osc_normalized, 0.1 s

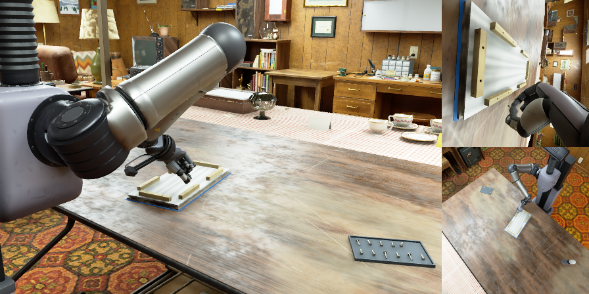R 448 -23 55, 35 -50 -80, 80 60 -3, 0, tips 15 34 90, 16 44 92, 5 37 59, -8 34 53. Base. Camera -301 -706 438, 76 59 -27, 62 -79 1

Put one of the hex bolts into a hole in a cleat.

[-0.002, 0.010, -0.011, -0.019, -0.029, 0.006, 1.00, 0.006, 0.002, -0.005, 0.000, 0.000, 0.000, 0.000, 0.000, 0.000, 0.000, 0.000, 0.000, 0.000, 0.000, 0.000]
